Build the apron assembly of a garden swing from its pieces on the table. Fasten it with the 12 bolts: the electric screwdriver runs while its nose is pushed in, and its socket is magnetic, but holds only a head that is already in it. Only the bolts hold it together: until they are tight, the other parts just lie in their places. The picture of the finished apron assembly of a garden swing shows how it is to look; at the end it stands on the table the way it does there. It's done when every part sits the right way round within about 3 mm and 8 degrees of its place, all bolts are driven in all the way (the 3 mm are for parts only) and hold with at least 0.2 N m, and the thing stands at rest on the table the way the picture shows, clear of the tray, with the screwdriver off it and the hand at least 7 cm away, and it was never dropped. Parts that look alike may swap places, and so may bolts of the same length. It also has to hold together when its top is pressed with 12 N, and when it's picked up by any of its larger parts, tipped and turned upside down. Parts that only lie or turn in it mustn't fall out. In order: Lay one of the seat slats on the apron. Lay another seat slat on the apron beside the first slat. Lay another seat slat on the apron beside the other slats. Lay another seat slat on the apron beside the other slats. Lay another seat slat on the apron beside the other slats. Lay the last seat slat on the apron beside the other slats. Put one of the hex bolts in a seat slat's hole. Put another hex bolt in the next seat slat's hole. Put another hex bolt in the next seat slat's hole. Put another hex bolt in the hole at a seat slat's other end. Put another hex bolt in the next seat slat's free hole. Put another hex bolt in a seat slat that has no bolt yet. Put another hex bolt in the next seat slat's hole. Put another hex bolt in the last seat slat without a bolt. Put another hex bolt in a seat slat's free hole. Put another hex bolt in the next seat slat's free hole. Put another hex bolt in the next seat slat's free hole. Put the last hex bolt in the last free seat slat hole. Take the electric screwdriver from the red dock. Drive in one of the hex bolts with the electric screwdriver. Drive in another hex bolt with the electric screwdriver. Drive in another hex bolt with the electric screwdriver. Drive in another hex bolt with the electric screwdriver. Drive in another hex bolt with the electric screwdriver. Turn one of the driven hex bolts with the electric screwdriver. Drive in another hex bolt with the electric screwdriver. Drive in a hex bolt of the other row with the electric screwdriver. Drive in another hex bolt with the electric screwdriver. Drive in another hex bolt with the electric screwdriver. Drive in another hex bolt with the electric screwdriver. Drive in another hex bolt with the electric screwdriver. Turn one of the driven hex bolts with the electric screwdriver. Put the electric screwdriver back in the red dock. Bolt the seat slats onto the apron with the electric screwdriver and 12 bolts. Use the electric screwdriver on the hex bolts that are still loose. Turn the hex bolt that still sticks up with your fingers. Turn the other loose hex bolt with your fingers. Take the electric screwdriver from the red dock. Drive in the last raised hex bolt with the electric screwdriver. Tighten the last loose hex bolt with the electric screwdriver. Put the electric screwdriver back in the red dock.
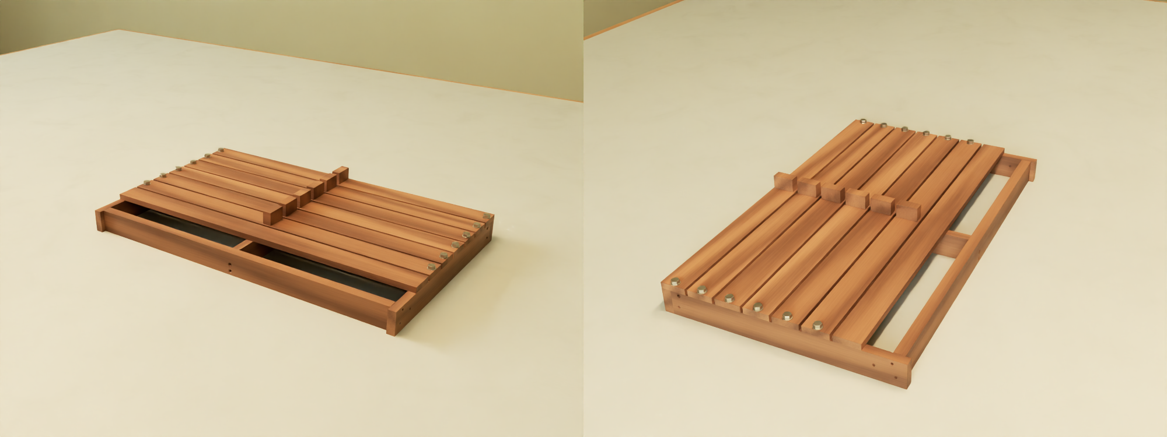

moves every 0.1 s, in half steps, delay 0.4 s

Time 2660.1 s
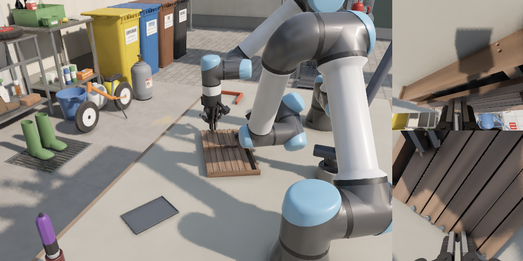C528 R516662564505600505419507442006 L541662546441568544440501420008

R500508500500534500500
R501508502501536502500
R503508501501536502500
R502508499501534502500
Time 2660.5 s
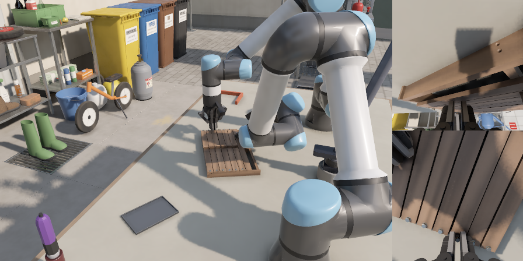C528 R516662564505600505406506466006 L541662546441568544440501420008

R502508499503534501500
R500508500503534501500
R501508502501536502500
R501508502501532502500
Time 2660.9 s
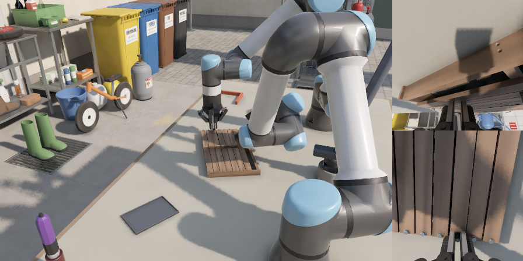C528 R516662564505600504401505491006 L541662546441568544440501420008

R502508499500520500500
hold
hold
hold
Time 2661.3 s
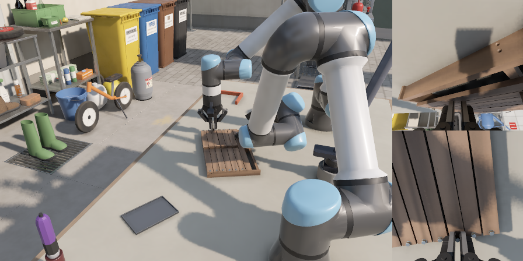C528 R516662564505600505401504516006 L541662546441568544440501420008

hold
hold
hold
hold
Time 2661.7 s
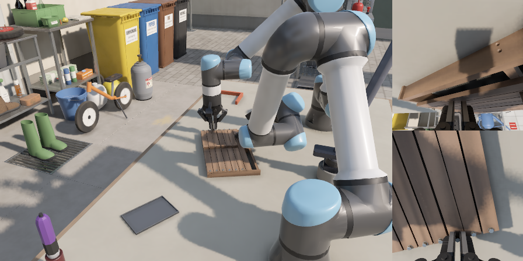C528 R516662564505600505402504519006 L541662546441568544440501420008

hold
hold
hold
hold
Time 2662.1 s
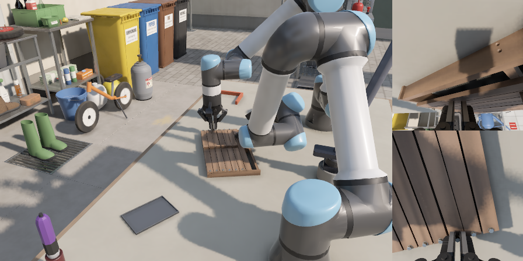C528 R516662564505600505402504519006 L541662546441568544440501420008

hold
hold
hold
hold
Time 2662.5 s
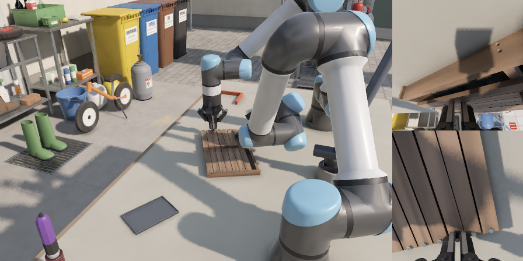C528 R516662564505600505402504519006 L541662546441568544440501420008

hold
hold
hold
R503508501500502500500
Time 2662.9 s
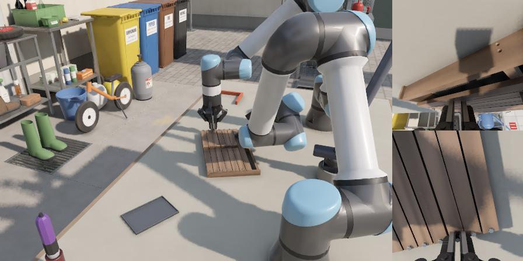C528 R516662564505600505402504519006 L541662546441568544440501420008

R503508501500514500500
R503508501500526500500
R500508500503532501500
R500508500503536501500
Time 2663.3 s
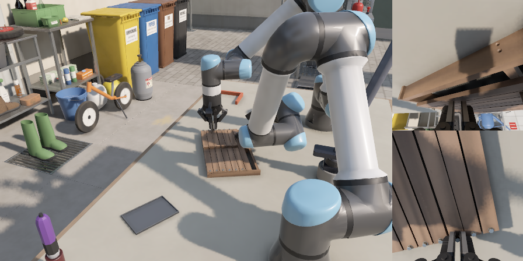C528 R516662564505600505402504520006 L541662546441568544440501420008

R502508499501536502500
R503508501501534502500
R503508501501534502500
R500508500502536499500
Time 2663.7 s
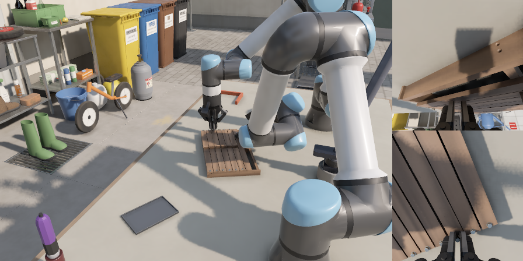C528 R516662564505600505409503542006 L541662546441568544440501420008

R500508500502534499500
R502508499501534502500
R503508501501534502500
R503508501501536502500
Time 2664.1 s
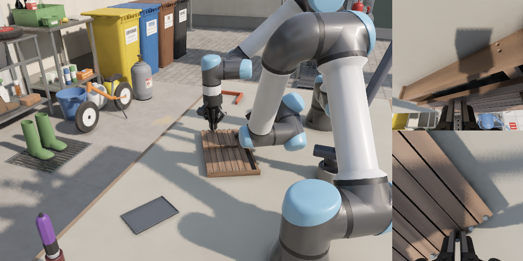C528 R516662564505600505423501564006 L541662546441568544440501420008

R500508500501536502500
R500508500503536501500
R502508499503534501500
R503508501501532502500
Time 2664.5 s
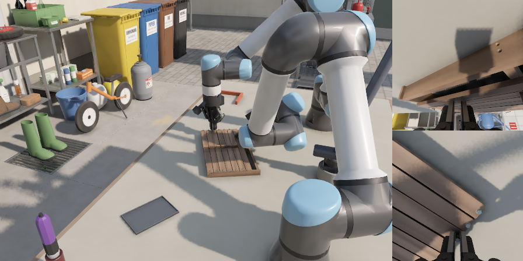C528 R516662564505600504442499581006 L541662546441568544440501420008

R503508501500522500500
hold
hold
hold
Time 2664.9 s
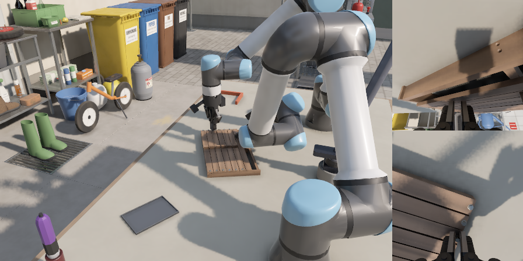C528 R516662564505600505464497593006 L541662546441568544440501420008

hold
hold
hold
hold
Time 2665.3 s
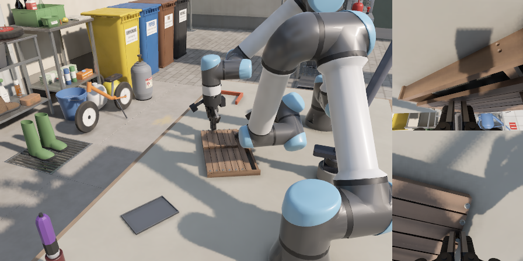C528 R516662564505600505468497595006 L541662546441568544440501420008

hold
hold
hold
hold
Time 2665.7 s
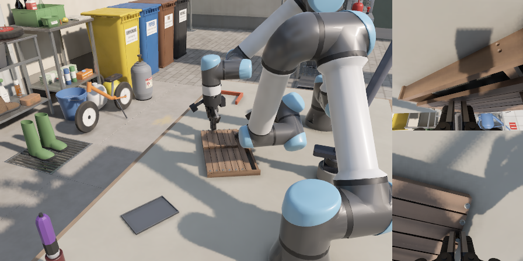C528 R516662564505600505468497595006 L541662546441568544440501420008

hold
hold
hold
hold
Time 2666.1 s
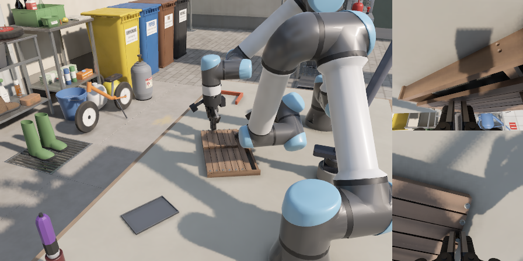C528 R516662564505600505468497595006 L541662546441568544440501420008

hold
hold
hold
R500508500500510500500
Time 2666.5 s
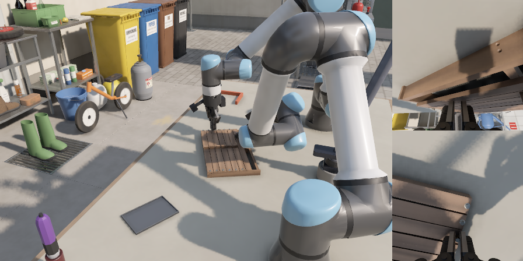C528 R516662564505600505468497595006 L541662546441568544440501420008

R500508500501524502500
R502508499501532502500
R502508499501534502500
R502508499501534502500
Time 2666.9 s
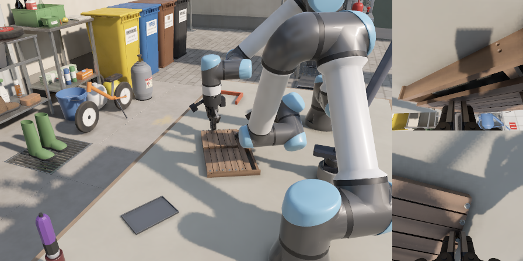C528 R516662564505600505470497595006 L541662546441568544440501420008

R500508500501534502500
R500508500500536500500
R500508500500536500500
R502508499501534502500
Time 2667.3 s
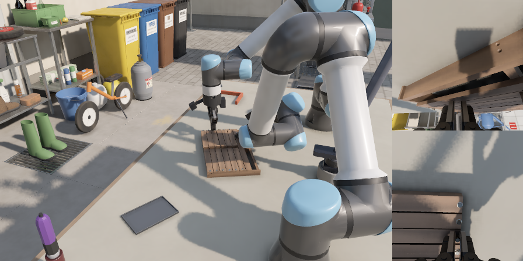C528 R516662564505600505495496600006 L541662546441568544440501420008

R502508499504534503500
R500508500503536501500
R501508502500536500500
R501508502501534502500
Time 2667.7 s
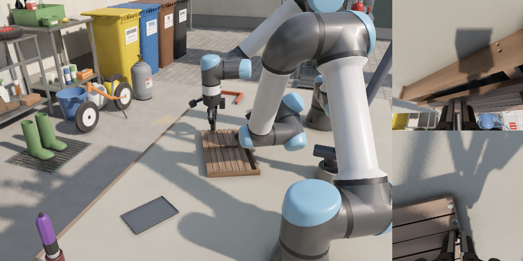C528 R516662564505600504520495598006 L541662546441568544440501420008

R502508499501534502500
R502508499501534502500
R500508500501534502500
R500508500501526502500
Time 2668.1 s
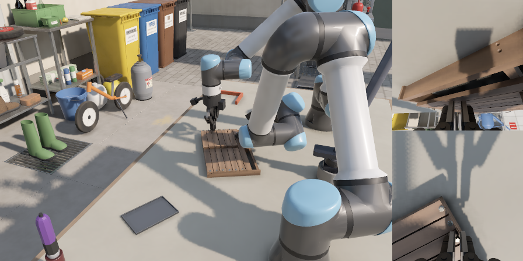C528 R516662564505600505545494589006 L541662546441568544440501420008

hold
R502508499500504500500
hold
hold
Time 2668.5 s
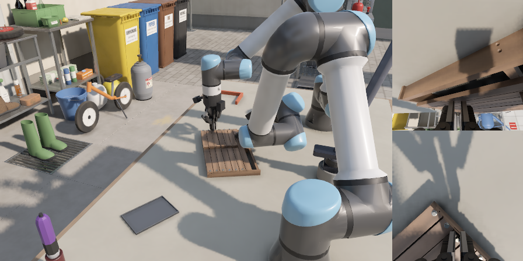C528 R516662564505600505565493576006 L541662546441568544440501420008

hold
hold
hold
hold
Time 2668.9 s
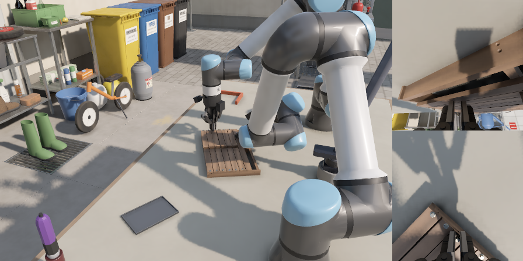C528 R516662564505600505566493575006 L541662546441568544440501420008

hold
hold
hold
hold
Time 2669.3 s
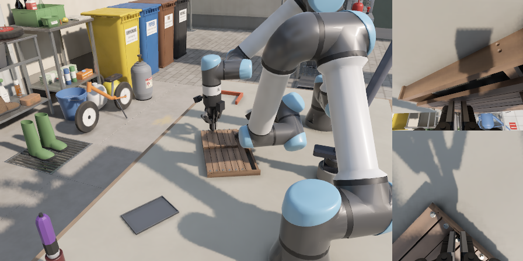C528 R516662564505600505566493575006 L541662546441568544440501420008

hold
hold
hold
hold
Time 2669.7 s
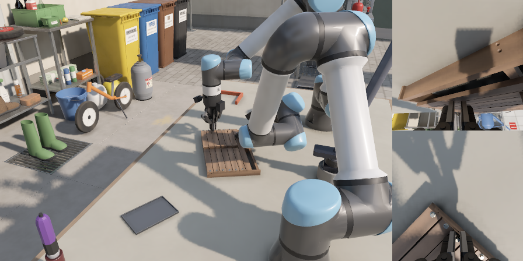C528 R516662564505600505566493575006 L541662546441568544440501420008

hold
hold
hold
hold
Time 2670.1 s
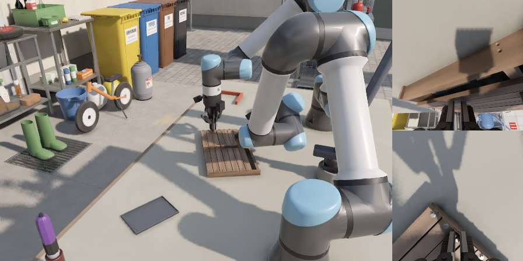C528 R516662564505600505566493575006 L541662546441568544440501420008

hold
hold
hold
hold
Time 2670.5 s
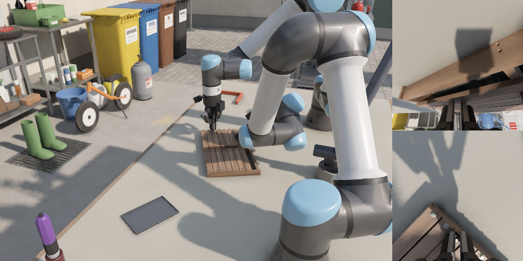C528 R516662564505600505566493575006 L541662546441568544440501420008

hold
hold
hold
hold
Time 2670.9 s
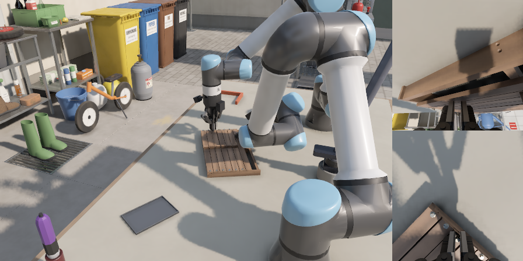C528 R516662564505600505566493575006 L541662546441568544440501420008

hold
hold
hold
hold
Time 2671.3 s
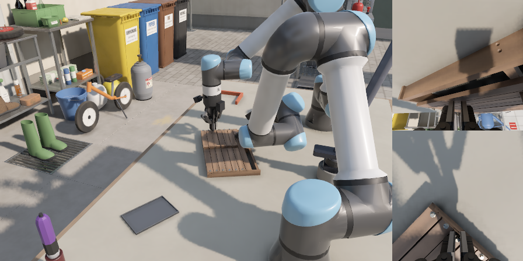C528 R516662564505600505566493575006 L541662546441568544440501420008

hold
hold
hold
hold
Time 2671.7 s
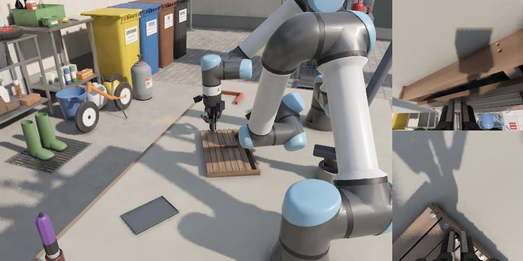C528 R516662564505600505566493575006 L541662546441568544440501420008

hold
hold
hold
hold
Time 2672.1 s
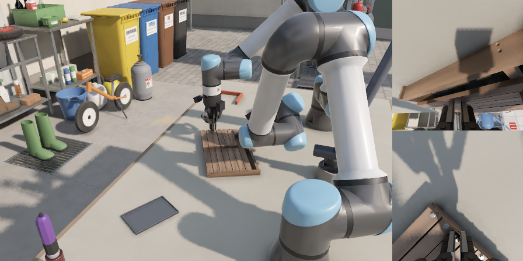C528 R516662564505600505566493575006 L541662546441568544440501420008

hold
hold
hold
hold
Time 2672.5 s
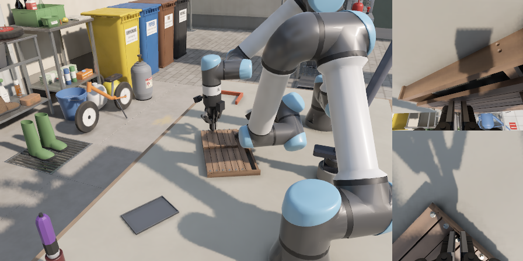C528 R516662564505600505566493575006 L541662546441568544440501420008

hold
hold
hold
hold
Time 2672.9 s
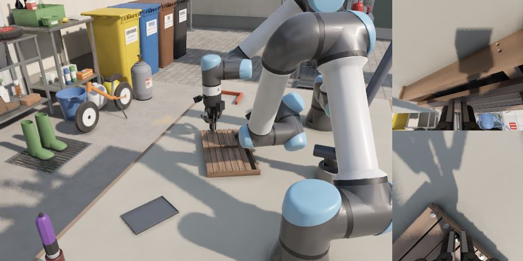C528 R516662564505600505566493575006 L541662546441568544440501420008

hold
hold
hold
hold
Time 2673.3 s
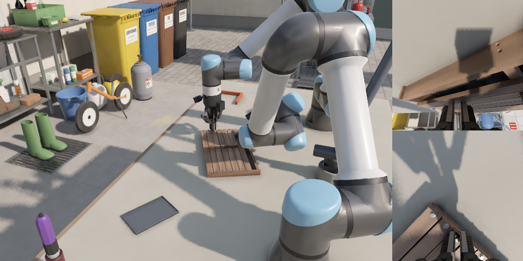C528 R516662564505600505566493575006 L541662546441568544440501420008

hold
hold
hold
hold
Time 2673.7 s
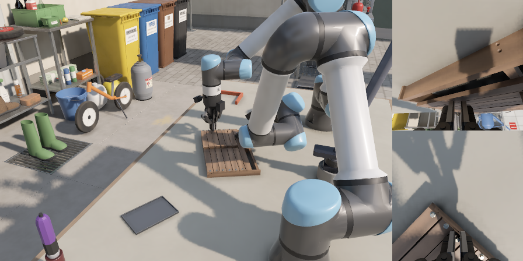C528 R516662564505600505566493575006 L541662546441568544440501420008

hold
hold
R501508502503500496500
R503508501503500494500
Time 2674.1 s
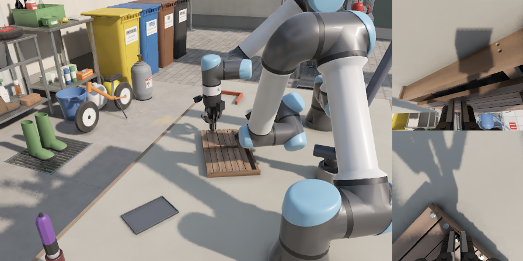C528 R516662564505600505566493575006 L541662546441568544440501420008

R503508501504500495500
R503506501504500495500
hold
hold
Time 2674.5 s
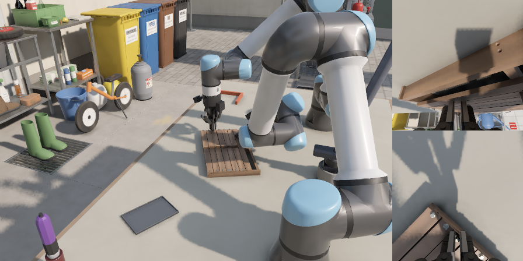C528 R516662564507600506566491575006 L541662546441568544440501420008

hold
hold
hold
hold
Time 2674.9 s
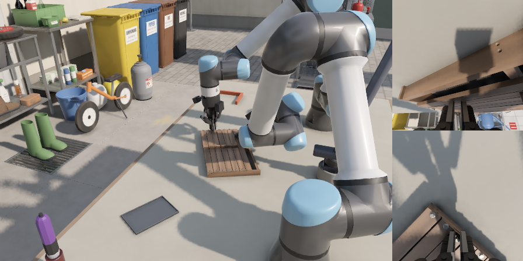C528 R516662564508599508566489575006 L541662546441568544440501420008

hold
hold
hold
hold
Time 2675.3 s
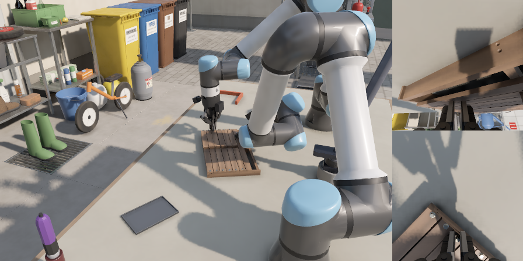C528 R516662564508599508566489575006 L541662546441568544440501420008

hold
hold
hold
hold
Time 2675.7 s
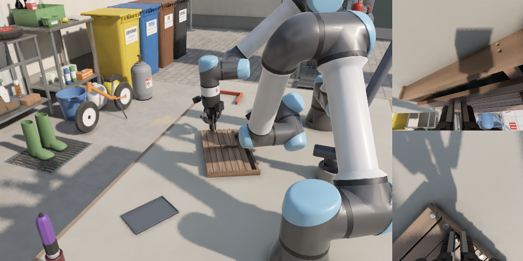C528 R516662564508599508566489575006 L541662546441568544440501420008

hold
hold
hold
hold
